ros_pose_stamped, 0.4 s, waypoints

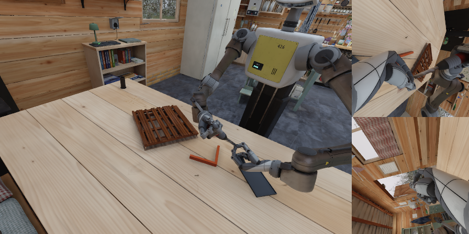R 718 227 312, -7 71 70, 83 43 -36, 0, tips 25 84 119, 25 83 97, 6 39 68, -12 34 64. L 584 236 138, -14 -97 22, -54 26 80, 0, tips 19 -45 122, 20 -56 123, 7 -48 68, -11 -46 61. Base. Camera 1104 475 605, -50 -65 -57, -83 55 9
right_pose: {position: {x: 0.7184, y: 0.2269, z: 0.3123}, orientation: {x: -0.328, y: -0.210, z: -0.421, w: 0.819}}
right_gripper: {position: 0.0000}
right_thumb: {thumb_x: 0.0253, thumb_y: 0.0836, thumb_z: 0.1193}
right_index: {index_x: 0.0255, index_y: 0.0827, index_z: 0.0974}
right_middle: {middle_x: 0.0059, middle_y: 0.0392, middle_z: 0.0682}
right_ring: {ring_x: -0.0119, ring_y: 0.0341, ring_z: 0.0638}
left_pose: {position: {x: 0.5838, y: 0.2363, z: 0.1378}, orientation: {x: 0.580, y: -0.231, z: 0.181, w: 0.760}}
left_gripper: {position: 0.0000}
left_thumb: {thumb_x: 0.0187, thumb_y: -0.0450, thumb_z: 0.1223}
left_index: {index_x: 0.0196, index_y: -0.0562, index_z: 0.1230}
left_middle: {middle_x: 0.0073, middle_y: -0.0484, middle_z: 0.0680}
left_ring: {ring_x: -0.0109, ring_y: -0.0462, ring_z: 0.0606}
base: {forward: 0.0000, left: 0.0000, turn_left: 0.000}

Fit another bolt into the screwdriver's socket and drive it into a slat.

right_pose: {position: {x: 0.7179, y: 0.2275, z: 0.3119}, orientation: {x: -0.329, y: -0.207, z: -0.422, w: 0.819}}
right_gripper: {position: 0.0005}
right_thumb: {thumb_x: 0.0282, thumb_y: 0.0961, thumb_z: 0.1089}
right_index: {index_x: 0.0252, index_y: 0.0769, index_z: 0.0957}
right_middle: {middle_x: 0.0060, middle_y: 0.0410, middle_z: 0.0647}
right_ring: {ring_x: -0.0123, ring_y: 0.0367, ring_z: 0.0610}
left_pose: {position: {x: 0.5824, y: 0.2351, z: 0.1373}, orientation: {x: 0.581, y: -0.231, z: 0.180, w: 0.759}}
left_thumb: {thumb_x: 0.0177, thumb_y: -0.0499, thumb_z: 0.1204}
left_index: {index_x: 0.0206, index_y: -0.0522, index_z: 0.1211}
left_middle: {middle_x: 0.0072, middle_y: -0.0484, middle_z: 0.0684}
left_ring: {ring_x: -0.0109, ring_y: -0.0462, ring_z: 0.0605}
